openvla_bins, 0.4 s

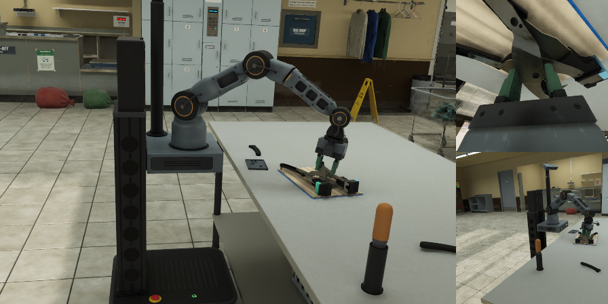R 346 59 1596, -21 94 26, 87 30 -39, 44. Base. Camera 567, 5 -96 -29

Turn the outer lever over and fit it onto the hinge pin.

128 130 128 128 128 128 93 128 128 128
